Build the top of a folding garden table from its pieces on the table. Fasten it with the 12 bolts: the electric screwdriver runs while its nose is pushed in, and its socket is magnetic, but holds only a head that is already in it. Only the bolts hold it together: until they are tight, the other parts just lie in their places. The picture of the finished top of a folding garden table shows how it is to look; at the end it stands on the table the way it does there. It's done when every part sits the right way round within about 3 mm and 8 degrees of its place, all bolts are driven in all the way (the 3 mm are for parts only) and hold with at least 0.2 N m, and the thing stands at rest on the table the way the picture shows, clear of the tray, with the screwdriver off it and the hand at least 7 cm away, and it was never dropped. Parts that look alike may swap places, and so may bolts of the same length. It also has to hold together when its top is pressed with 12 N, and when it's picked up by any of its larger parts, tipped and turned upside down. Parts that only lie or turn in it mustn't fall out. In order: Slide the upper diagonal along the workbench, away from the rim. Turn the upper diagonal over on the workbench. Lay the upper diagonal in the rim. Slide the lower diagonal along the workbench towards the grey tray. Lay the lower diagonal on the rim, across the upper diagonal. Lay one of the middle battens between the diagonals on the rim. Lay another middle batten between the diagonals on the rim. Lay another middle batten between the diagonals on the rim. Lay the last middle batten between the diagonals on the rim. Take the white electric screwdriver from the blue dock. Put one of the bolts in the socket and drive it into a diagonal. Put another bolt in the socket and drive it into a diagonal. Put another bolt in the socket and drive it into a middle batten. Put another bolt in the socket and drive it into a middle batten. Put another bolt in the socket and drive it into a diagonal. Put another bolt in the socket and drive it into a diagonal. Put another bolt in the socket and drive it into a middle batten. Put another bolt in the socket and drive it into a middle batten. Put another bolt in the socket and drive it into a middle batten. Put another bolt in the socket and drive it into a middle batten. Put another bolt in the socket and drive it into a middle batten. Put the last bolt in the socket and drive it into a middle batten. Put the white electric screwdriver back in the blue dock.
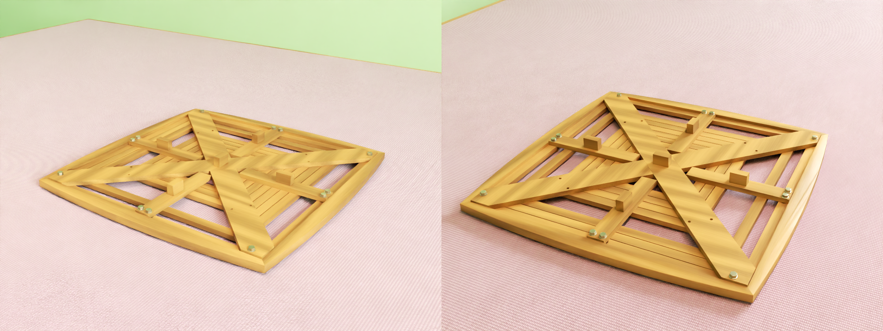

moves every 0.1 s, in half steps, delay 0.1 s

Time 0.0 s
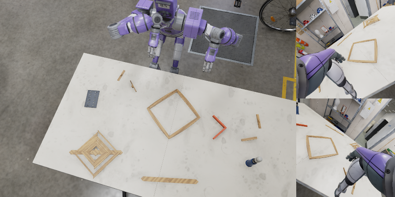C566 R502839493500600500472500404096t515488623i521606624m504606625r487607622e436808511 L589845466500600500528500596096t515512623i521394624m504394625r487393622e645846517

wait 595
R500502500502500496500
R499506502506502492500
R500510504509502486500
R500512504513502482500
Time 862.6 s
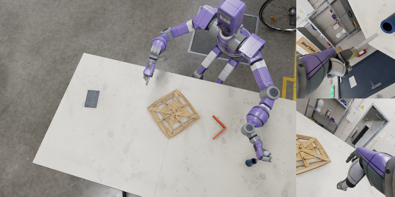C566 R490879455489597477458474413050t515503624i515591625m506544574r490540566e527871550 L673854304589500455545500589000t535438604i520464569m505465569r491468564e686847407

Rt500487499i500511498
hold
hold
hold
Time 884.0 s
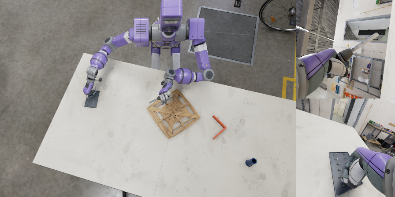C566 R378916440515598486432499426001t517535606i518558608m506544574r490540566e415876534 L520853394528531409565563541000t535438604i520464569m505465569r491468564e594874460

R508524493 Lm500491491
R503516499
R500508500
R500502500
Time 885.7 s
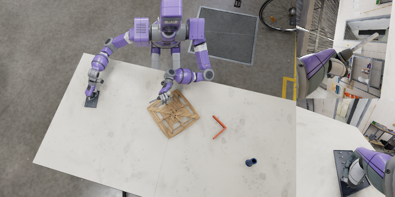C566 R379920439515598486434499425000t518539605i519555606m507544572r490540564e416877534 L520853394528531409565563541000t535438604i520464569m506465569r491468564e594874460

Rt500501500i500498500m500500497r500500497 Lm500491492
R500506500t500502500m500500497
Ri500498500m500500497r500500497
Rt500502500m500500497
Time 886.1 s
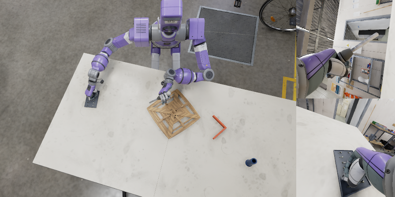C566 R379920439515598486434499425000t518540604i519553606m507544569r490540561e416877534 L520853394528531409565563541000t535438604i520464569m506465569r491468564e594874460

R500502500t500503499i500498499m500500497r500501497 Lm499491491
Rm500500497
Rm500500497r500501498
Rm500501498r500501498
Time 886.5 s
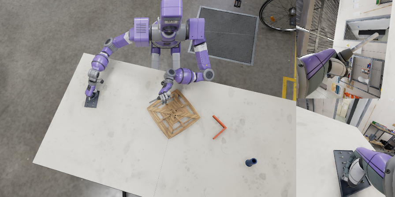C566 R379920439515598486434499425000t518540605i519554606m507544565r490541558e416877534 L520853394528531409565563541000t535438604i520464569m505465569r491468564e594874460

Rm500501498
Rr500501499
hold
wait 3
R504490500498498499500 Lm500491492
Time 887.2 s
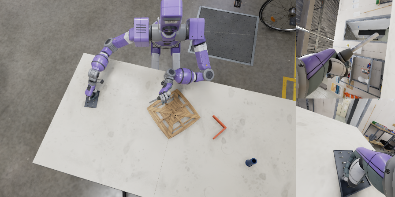C566 R379920439515598486434499425000t518540605i519554606m507545562r490543556e416877534 L520853394528531409565563541000t535438604i520464569m505465569r491468564e594874460

R512476497496496498500
R536468486492490494500i501497499
R560472476489482490500 Lm501491491
R577478473485478489500
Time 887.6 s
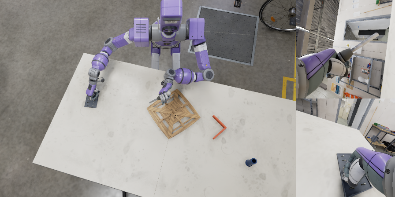C566 R386915436519597482439498421000t518540605i520553607m507545562r490543556e416877534 L520853394528531409565563541000t535438604i520464569m505465569r491468564e594874460

R584478472485476486500
R583478471487476485500t500503499
R584476467488476483500
R583478466488476483500
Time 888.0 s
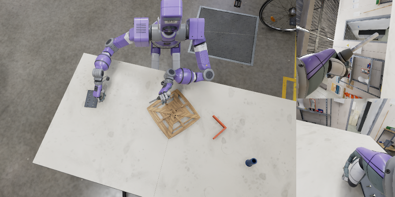C566 R404910429532592478453495412000t518540605i520553607m507545562r490543556e417879533 L520853394528531409565563541000t535438604i520464569m506465569r491468564e594874460

R580478467489476481500e509514477
R580476467491476482500i500496498 Lm500491491
R580476467492476480500
R579480469493476481500
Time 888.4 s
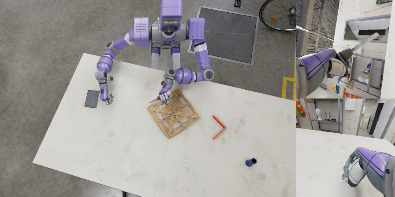C566 R422905422547585478468494405000t518540605i519553607m507545562r490543556e419881528 L520853394528531409565563541000t535438604i520464569m506465569r491468564e594874460

R581480470494476480500 Lm499491492
R580480467496478480500
R579478464498478481500
R582478464499478479500
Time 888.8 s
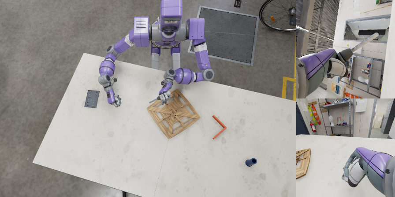C566 R439901416562577485484494402000t518540605i519553607m507545562r490543556e420883519 L520853394528531409565563541000t535438604i520464569m505465569r491468564e594874460

R582476464499476479500
R581478465501476480500t501504498
R583480466503476479500 Lm500491491
R582482468505478480500
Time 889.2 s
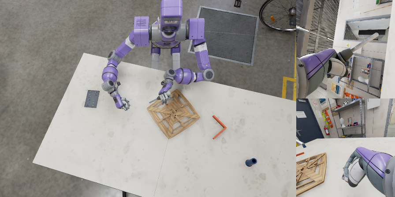C566 R457896409574567498500496400000t518540605i519553607m507545562r490543556e424885505 L520853394528531409565563541000t535438604i520464569m505465569r491468564e594874460

R583482471504478482500
R572484474505482485500
R557486478506484487500
R531492486
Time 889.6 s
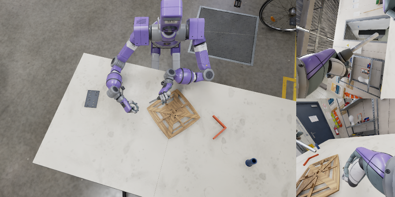C566 R472892404580558511514500401000t518540605i519553607m507545562r490543556e430885493 L520853394528531409565563541000t535438604i520464569m505465569r491468564e594874460

R512496494
R500498500500500500500
Lm501491491
hold
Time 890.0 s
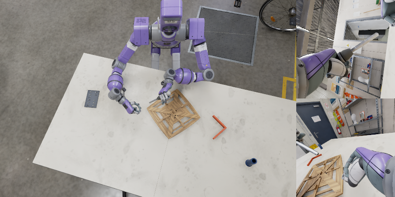C566 R474891403581558513516500401000t518540605i519553607m507545562r490543556e431885492 L520853394528531409565563541000t535438604i520464569m505465569r491468564e594874460

Rt500504498
hold
hold
hold
Lm500491492
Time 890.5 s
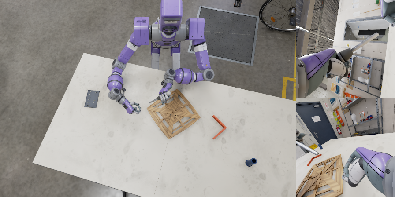C566 R474892403581558513515500401000t518540605i519553607m507545562r490543556e431885492 L520853394528531409565563541000t535438604i520464569m505465569r491468564e594874460

hold
hold
hold
hold
Lm499491491
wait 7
L497500501
L492504498496506498500m500491492e505496498
L482510496490512498500
L472516493484516497500
R500500500 L465518494479520497500i502489489
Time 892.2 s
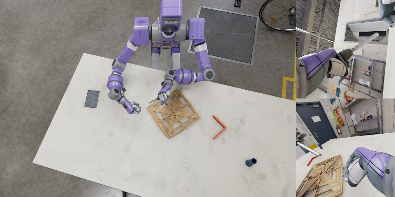C566 R474892403581558513515500401000t518540605i519553607m507545562r490543556e431885492 L518854394524527407568564536000t535438604i520464569m505465569r491468564e595874460

L461520494478524496500m501491491
L461522493477524498500e506506507
L463526494481520498500
L466526493487514498500
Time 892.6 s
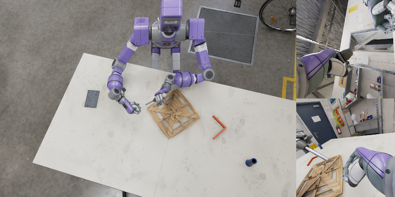C566 R474892403581558513515500401000t518540605i519553607m507545562r490543556e431885492 L508858392509509401574566512000t535438604i520464569m506465569r491468564e595877462

L469524496
L475522497
hold
L496504500m499491492
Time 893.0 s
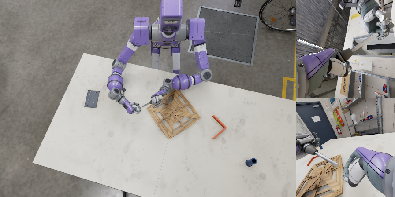C566 R474892403581558513515500401000t518540605i519553607m507545562r490543556e431885492 L503862391504505400575566506000t535438604i520464569m506465569r491468564e592879463

Li501489489
L500500500
hold
hold
L500498500500500500500
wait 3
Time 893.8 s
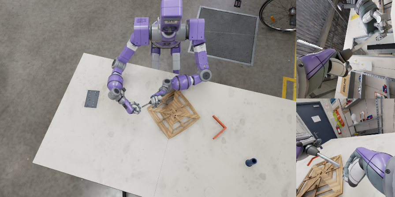C566 R474892403581558513515500401000t518540605i519553607m507545562r490543556e431885492 L502863391504504400575566506000t535438604i520464569m506465569r491468564e591879463

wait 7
Lm500491491
hold
hold
hold
Li501489489
hold
hold
Lm501491492
hold
hold
hold
Lm500491492
Ri501497498
R504496502t501503499
R505492503i500497499m500500501
R508490502r500500501 Lm499491492
R508490502
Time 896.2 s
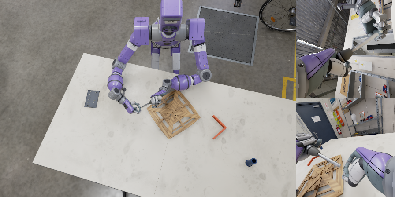C566 R474891403581558513515500401000t518540606i519553607m507545563r490543556e431885492 L502863391504504400575566506000t535438604i520464569m506465569r491468564e591879463

R506490501t500503498m500500501
R504492500r500500501
R503494499i500498498m500500501
R503496499m500500501
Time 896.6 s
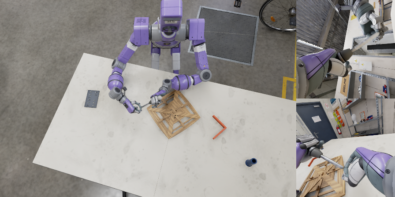C566 R476889403581558513515500401000t518540606i519553608m507545564r490543557e431885492 L502863391504504400575566506000t535438604i520464569m505465569r491468564e591879463

hold
R503498499 Lm500491491
Rt501502499
R501500503
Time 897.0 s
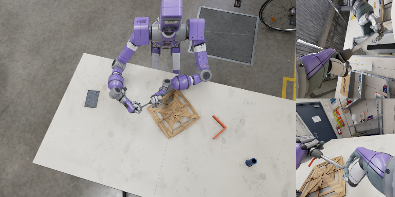C566 R476889403581558513515500401000t517540605i519554607m507545564r490543557e431885491 L502862391504505400575566506000t535438604i520464569m505465569r491468564e591879463

hold
R498498504
R499496502m500500501 L500500500
R500496500
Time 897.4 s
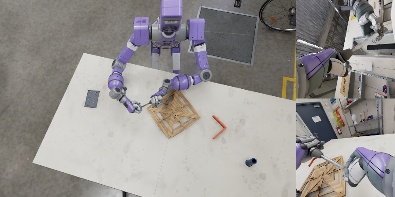C566 R476888404581558513515500401000t518540606i519554607m507545564r490543557e431885492 L502863391504505400575566506000t535438604i520464569m505465569r491468564e591879463

R501496498
R502496496
hold
R500498500 L500500500502500501500
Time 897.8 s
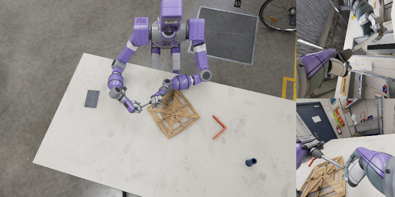C566 R476888403581558513515500401000t518540606i519553607m507545565r490543557e431884491 L502862391504505400574567506000t535438604i520464569m505465569r491468563e591879463

Lm501491492
hold
hold
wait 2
R501500498
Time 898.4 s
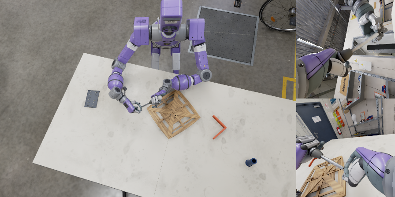C566 R476888403581558513515500401000t518540606i519554607m507545565r490543557e431884491 L502862391504505400574567507000t535438604i520464569m506465569r491468563e591879463

R499502497 Lm500491492
R495506497
R489510499
R487514500 Lm499491491
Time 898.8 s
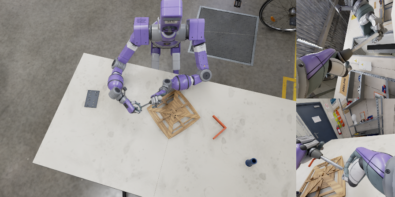C566 R475889403581558513515500401000t518540606i519553607m507545565r490543557e431884491 L502863391504505400574567507000t535438604i520464569m506465569r491468564e591879463

R489510499
R496504500 L500498500500500500500
R500502500
hold
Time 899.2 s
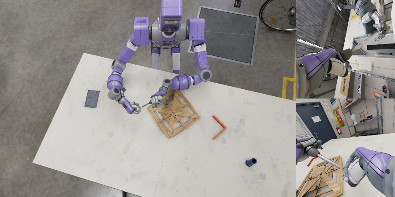C566 R473890403581558513515500401000t518540606i519553607m507545565r490543557e431884492 L502863391504505400574567506000t535438604i520464569m505465569r491468564e591879463

Lr499492489
hold
Lm500491492
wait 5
Rt500503498i500497499
hold
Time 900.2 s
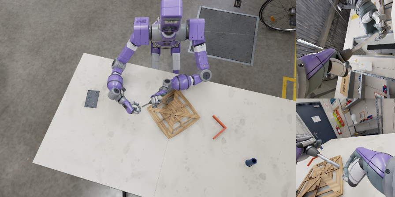C566 R474891403581558513515500401000t518540606i519553607m507545565r490543557e431885492 L502862391504505400574567506000t535438604i520464569m505465569r491468564e591879463

hold
Lr500492488
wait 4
Lm501491491
hold
hold
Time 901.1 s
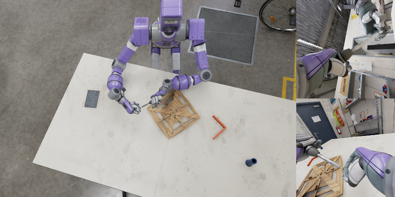C566 R474891403581558513515500401000t518540606i519553607m507545565r490543557e431885492 L502862391504505400574567506000t535438604i520464569m506465569r491468564e591879463

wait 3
Lm500491492
hold
Lm499491492
R502498501
R505496503 Lr499492488
R507494503
R508492506
R507490503
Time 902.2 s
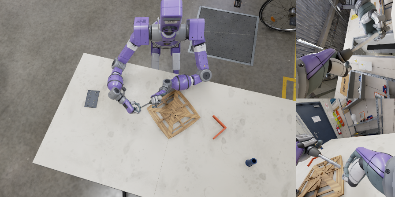C566 R475890403581558513516500401000t518540606i519553607m507545565r490543557e431885492 L502862391504505400574567506000t535438604i520464569m505465569r491468564e591879463

R506492501 Lm500491491
R504494500
R503498499
hold
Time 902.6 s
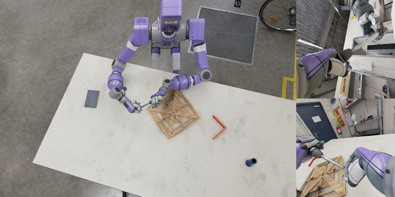C566 R476888403581558513515500401000t518540606i519553607m507545565r490543557e431885492 L502862391504505400574567506000t535438604i520464569m505465569r491468564e591879463

R502500501
hold
R501500503
R501500503
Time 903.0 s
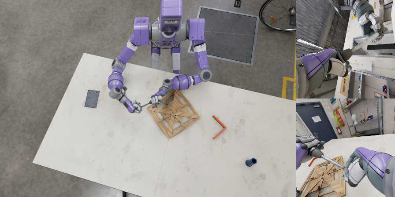C566 R476888403581558513515500401000t518540606i519553607m507545565r490543557e431885492 L502862391504505400574567506000t535438604i520464569m505465569r491468564e591879463

R500498504
R499498502t500503499
hold
R499498497
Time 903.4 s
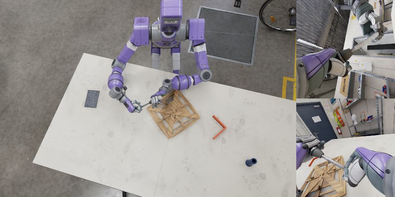C566 R476888404581558513515500401000t518540606i519553608m507545565r490543557e430885492 L502862391504505400574567506000t535438604i520464569m505465569r491468564e591879463

R499498497
Ri501497498 L500498500
R503500499
hold
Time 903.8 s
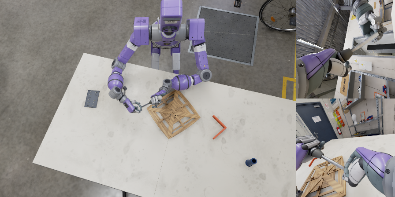C566 R476888404581558513515500401000t517540606i519553608m507545565r490543557e431884492 L502862391504505400574567506000t535438604i520464569m505465569r491468564e591879463

hold
hold
R496502500
R493506501
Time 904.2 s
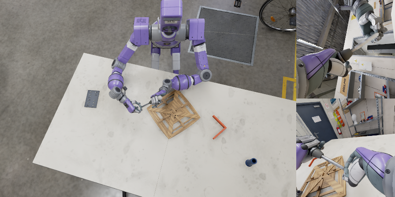C566 R476888403581558513515500401000t517540606i519553608m507545565r490543557e431885492 L502862391504505400574567506000t535438604i520464569m505465569r491468564e591879463

R491510500
R491510500
R492508498t501502498
R494504499
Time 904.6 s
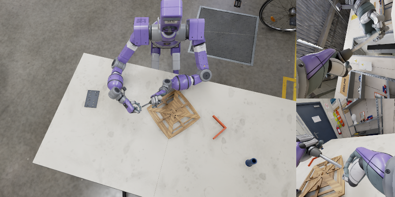C566 R474890403581558513515500401000t517541606i519553608m507545565r490543557e431885492 L502862391504505400574567506000t535438604i520464569m505465569r491468564e591879463

Lm501491492
R500500500
hold
Ri500498499
hold
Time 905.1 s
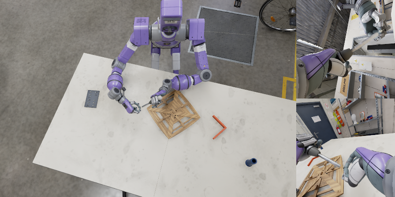C566 R474890403581558513515500401000t518540605i519553607m507545565r490543557e431885492 L502862391504505400574567506000t535438604i520464569m506465569r491468564e591879463

Lm500491492
hold
hold
hold
Lm499491491
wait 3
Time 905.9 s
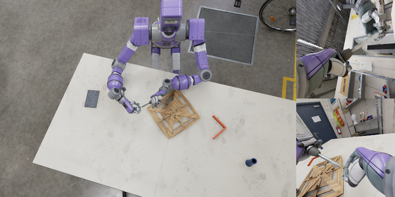C566 R474890403581558513515500401000t518540605i519553607m507545565r490543557e431885492 L502862391504505400574567506000t535438604i520464569m505465569r491468564e591879463

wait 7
Lm500491492
hold
hold
Rt501503499
hold
hold
hold
hold
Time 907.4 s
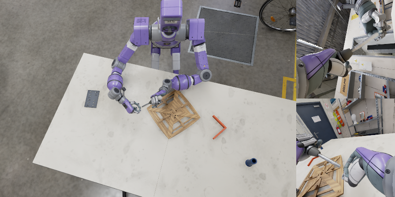C566 R474890403581558513515500401000t518540606i519553607m507545565r490543557e431885492 L502862391504505400574567506000t535438604i520464569m505465569r491468564e591879463

R502498501
R505494503
R510492502 Lm501491491
R510492502
R509492500
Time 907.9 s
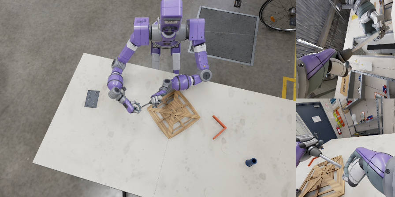C566 R475889404581558513515500401000t518540606i519553607m507545565r490543557e431885492 L502862391504505400574567506000t535438604i520464569m506465569r491468564e591879463

R505494498
R504498497 Li502489489
hold
R503500499 Lm500491492
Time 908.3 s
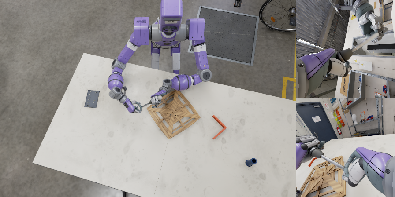C566 R476888403581558513515500401000t518540606i519553607m507545565r490543557e431885492 L502862391504505400574567506000t535438604i520464569m506465569r491468564e591879463

R504500502
R503500504
R500500504 Lm499491491
hold
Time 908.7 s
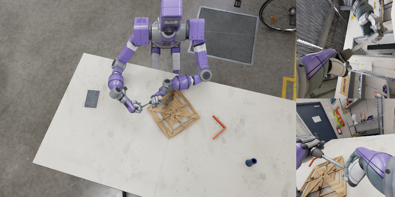C566 R477888404581558513515500401000t518540606i519553607m507545565r490543557e431885492 L502862391504505400574566506000t535438604i520464569m506465569r491468564e591879463

R499498502 Li501489489
R498498499
R498498499
R499498497
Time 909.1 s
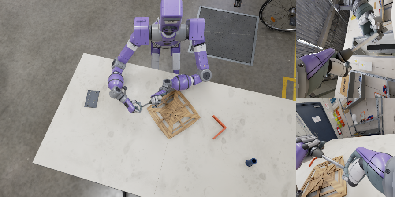C566 R476888404581558513515500401000t518540606i519553607m507545565r490543557e431885492 L502862391504505400574567506000t535438604i520464569m505465569r491468564e591879463

R501498498
R503500499
R504500502
Lm500491492
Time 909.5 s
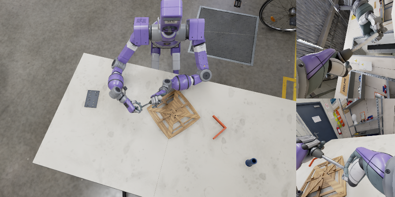C566 R476888404581558513515500401000t518540606i519553607m507545565r490543557e431885492 L502862391504505400574567506000t535438604i520464569m505465569r491468564e591879463

R500500500
R496504500
R494506499
R491508500
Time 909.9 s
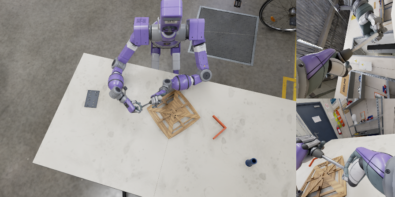C566 R476888404581558513516500401000t519540606i519553607m507545565r490543557e431885492 L502862391504505400574567506000t535438604i520464569m505465569r491468564e591879463

R492508498
R492508498
R494506499i501497498
hold
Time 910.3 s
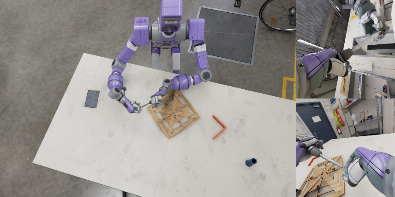C566 R474890403581558513515500401000t519541606i519552607m507545565r490543557e431885492 L502862391504505400574567506000t535438604i520464569m505465569r491468564e591879463

R500500500t499502499i500498500
hold
hold
Rt500503498i500498499
